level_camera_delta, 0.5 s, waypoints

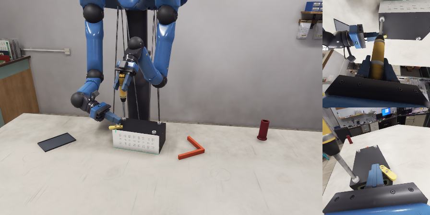R -193 488 984, 88 30 -36, -38 0 -93, 0. L -181 343 1028, -28 77 -57, 90 0 -45, 34. Base. Camera 609, 1 39 92, 100 -1 0

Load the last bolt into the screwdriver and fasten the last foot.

R500503499500501500502 L499501496502500500490 B500500500
